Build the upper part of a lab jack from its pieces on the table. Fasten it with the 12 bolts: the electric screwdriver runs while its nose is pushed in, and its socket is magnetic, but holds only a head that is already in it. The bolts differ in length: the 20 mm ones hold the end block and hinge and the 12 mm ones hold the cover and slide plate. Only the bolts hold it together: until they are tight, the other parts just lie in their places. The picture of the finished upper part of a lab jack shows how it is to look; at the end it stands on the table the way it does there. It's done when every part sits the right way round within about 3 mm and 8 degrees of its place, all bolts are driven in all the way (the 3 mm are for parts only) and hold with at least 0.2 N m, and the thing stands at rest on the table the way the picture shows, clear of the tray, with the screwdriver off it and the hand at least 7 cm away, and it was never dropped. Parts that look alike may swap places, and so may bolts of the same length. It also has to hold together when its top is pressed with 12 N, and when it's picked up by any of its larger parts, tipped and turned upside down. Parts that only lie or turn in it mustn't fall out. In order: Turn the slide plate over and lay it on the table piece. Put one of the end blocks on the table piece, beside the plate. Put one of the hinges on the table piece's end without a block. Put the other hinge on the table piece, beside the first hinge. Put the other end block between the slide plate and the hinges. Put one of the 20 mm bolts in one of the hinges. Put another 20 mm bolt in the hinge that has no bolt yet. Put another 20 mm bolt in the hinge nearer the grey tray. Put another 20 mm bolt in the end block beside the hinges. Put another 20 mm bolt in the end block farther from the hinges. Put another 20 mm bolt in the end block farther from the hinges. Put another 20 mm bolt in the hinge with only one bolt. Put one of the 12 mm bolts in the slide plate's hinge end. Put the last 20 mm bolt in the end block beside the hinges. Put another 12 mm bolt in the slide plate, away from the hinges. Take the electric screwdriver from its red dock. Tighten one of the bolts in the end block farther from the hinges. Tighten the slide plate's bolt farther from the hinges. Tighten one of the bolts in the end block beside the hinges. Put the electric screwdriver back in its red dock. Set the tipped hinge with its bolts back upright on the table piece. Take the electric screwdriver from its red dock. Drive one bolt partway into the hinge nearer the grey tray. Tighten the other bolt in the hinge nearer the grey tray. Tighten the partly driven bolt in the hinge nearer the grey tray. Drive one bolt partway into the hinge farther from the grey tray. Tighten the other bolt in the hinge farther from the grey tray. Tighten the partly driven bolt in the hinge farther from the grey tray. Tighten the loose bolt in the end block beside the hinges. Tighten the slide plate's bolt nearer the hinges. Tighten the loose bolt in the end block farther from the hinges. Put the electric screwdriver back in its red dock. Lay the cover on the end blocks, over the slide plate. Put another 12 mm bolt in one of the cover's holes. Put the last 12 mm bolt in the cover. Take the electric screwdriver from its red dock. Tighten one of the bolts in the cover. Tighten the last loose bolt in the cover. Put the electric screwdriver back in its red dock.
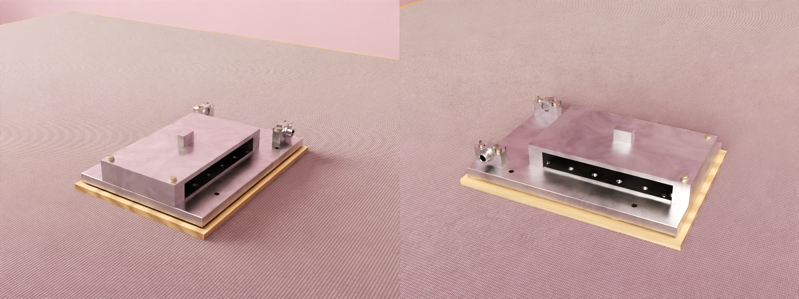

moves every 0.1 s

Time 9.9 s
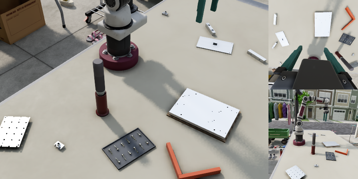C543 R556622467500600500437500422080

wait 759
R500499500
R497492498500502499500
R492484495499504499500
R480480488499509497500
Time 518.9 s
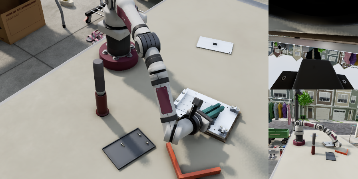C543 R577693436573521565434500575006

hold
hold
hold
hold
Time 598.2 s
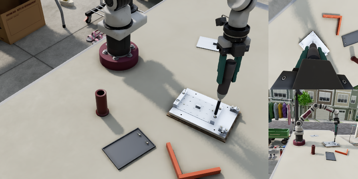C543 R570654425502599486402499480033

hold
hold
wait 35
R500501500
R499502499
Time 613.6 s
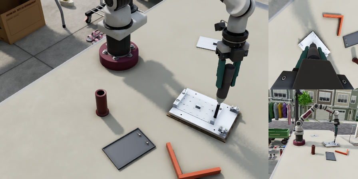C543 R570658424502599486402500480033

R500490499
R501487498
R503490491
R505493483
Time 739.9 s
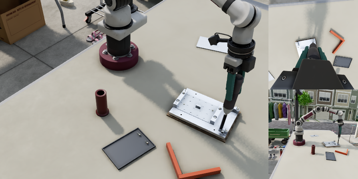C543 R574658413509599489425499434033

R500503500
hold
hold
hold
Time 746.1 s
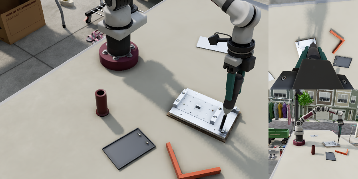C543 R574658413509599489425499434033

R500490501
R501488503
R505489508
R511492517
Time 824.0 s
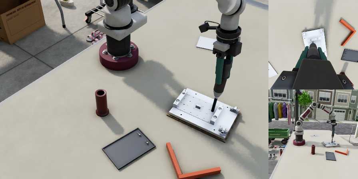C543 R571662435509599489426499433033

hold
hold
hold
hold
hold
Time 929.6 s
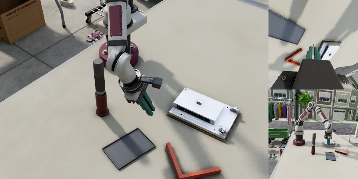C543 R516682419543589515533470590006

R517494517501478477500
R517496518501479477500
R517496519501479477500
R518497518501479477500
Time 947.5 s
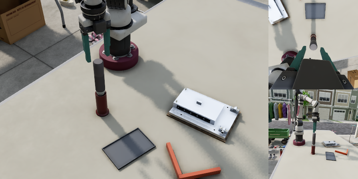C543 R472643437500600499415499448052

R499516500
R499527501
R499529501
R499527500
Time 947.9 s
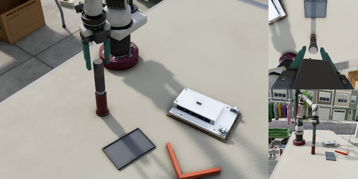C543 R471652438500600500415500448052

R500525500
R500523500
R500521500
R500517500
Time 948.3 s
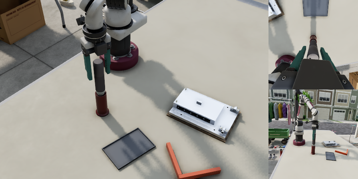C543 R471662437500600500415499448052

hold
R500502500
R500500500
R500500500500500500460
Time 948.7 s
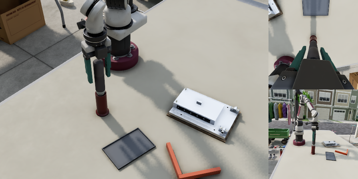C543 R471664438500600500415499448052

R500500500500500500460
R500500500500500500460
R500500500500500500465
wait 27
R500495500
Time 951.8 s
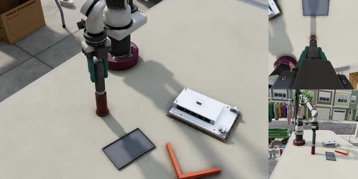C543 R471664438499600499415499448033

R500488500
R500478500
R501468500
R500458499
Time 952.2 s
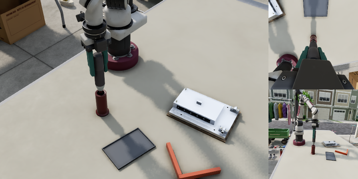C543 R471656438500600500415499448033

R499451499
R502450500
R507452501
R522463501
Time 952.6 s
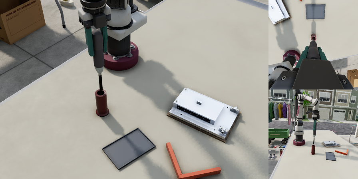C543 R473636438500600500415500448032

R538478501
R548491502
R552498504
R552502505
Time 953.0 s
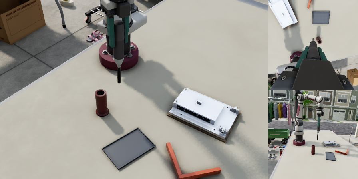C543 R491630439498600500415498448032

R552504506
R551506507500500498500
R550508508
R549510511
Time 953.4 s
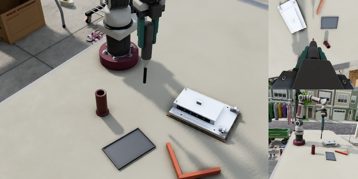C543 R511633442499600499415498448032

R549511514
R547512518
R545513521
R544515522500500498500
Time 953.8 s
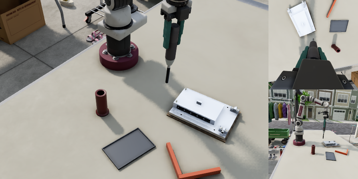C543 R531638449499600499415498448032

R543517522
R536520519
R528522514
R517521508
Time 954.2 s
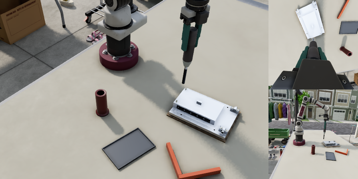C543 R545646456499600499415499448032

R507517503
R502510501
hold
hold
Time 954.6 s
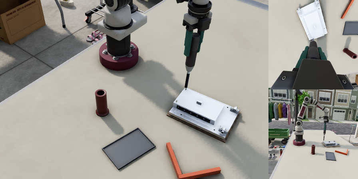C543 R548652458500600499415500448032

hold
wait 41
R500501500
R501502500
R501502499
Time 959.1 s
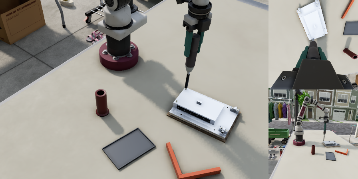C543 R548653458500600499415500448032

hold
R500500500
hold
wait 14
R499501500
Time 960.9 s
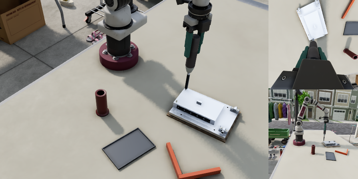C543 R548653457500600499415500448032

R499502500
R500502500
R500502500
R500504500
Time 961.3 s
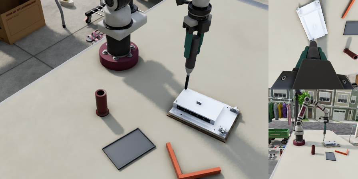C543 R548654457500600499415500448032

R500505500
R500506500
R500506501
hold
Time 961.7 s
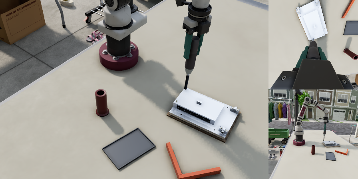C543 R548655458499600499415499448032

hold
R500506500
R500505500
hold
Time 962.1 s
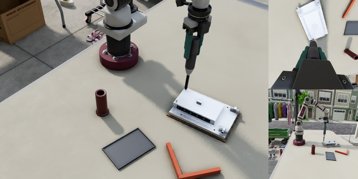C543 R548655458500600499415500448032

hold
R500506500
hold
hold
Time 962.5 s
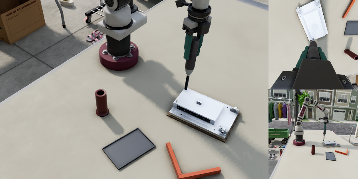C543 R548656458500600499415499448032

hold
hold
hold
R499503500
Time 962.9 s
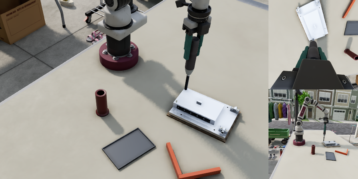C543 R548656458500600499415499448032

hold
hold
hold
R500504500
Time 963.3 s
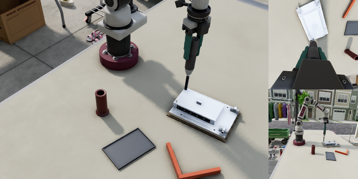C543 R548656458500600499415500448032

hold
hold
hold
hold
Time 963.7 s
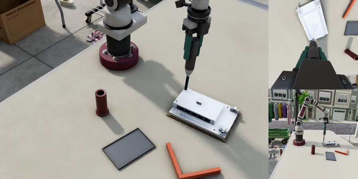C543 R548656458500600499415500448032

hold
R499503500
hold
hold
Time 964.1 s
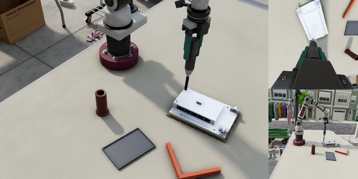C543 R548656458500600499415500448032

R500503501
hold
hold
R500504500
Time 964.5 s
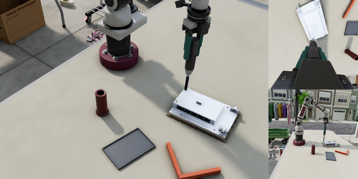C543 R548656458500600499415500448032

hold
hold
hold
hold
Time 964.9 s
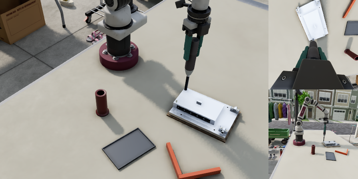C543 R548656458500600499415500448032

hold
R500504501
hold
hold
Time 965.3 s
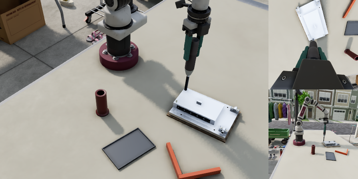C543 R548656458500600499415499448032

R500503500
hold
hold
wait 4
R500502500
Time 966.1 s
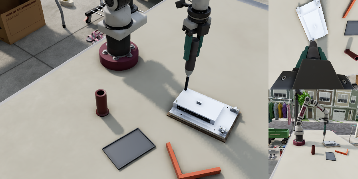C543 R548656458500600499415499448032

R500499500
R499496500
R499494501
R499491500
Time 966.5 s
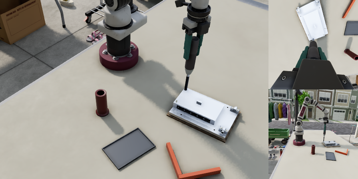C543 R548655458500600499415500448032

R498488498
R495488492
R489492481
R483495472
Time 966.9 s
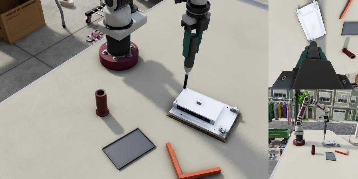C543 R545651454500600499415500448032

R481498469
R482499472
R487503480
R493504488
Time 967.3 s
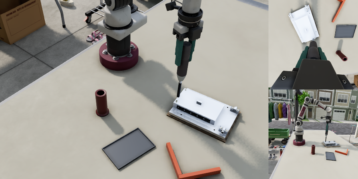C543 R539651444501600500415500448032

hold
R499500499
hold
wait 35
R500500500
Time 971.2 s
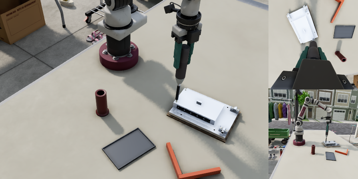C543 R538652442500600499415500448032

R500501500
R500501500
R500501500
R500501500
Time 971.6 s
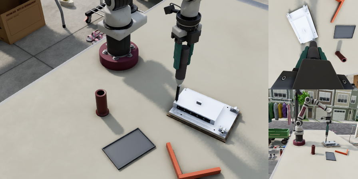C543 R538653442500600499415500448032

hold
hold
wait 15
R501499500
hold
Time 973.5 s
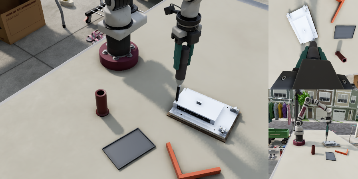C543 R538653442500600499415500448032

hold
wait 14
R500501500
R499502499
R499502499
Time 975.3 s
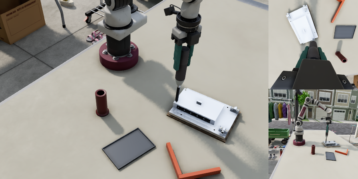C543 R538654441500600499415500448032

R499501500
R499502500
R499502500
R499503500
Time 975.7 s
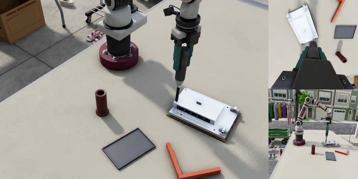C543 R538654442501600499415500448032

R500505500
R500506500
R500505500
hold
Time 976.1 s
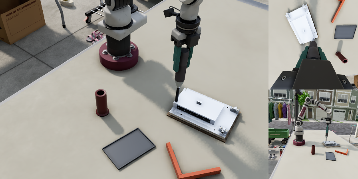C543 R538655442500600499415500448032

hold
R500503500
hold
R500504500
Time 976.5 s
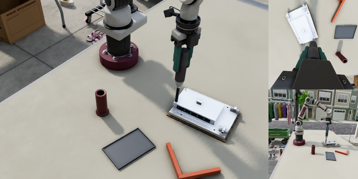C543 R538655442500600499415500448032

hold
hold
hold
hold
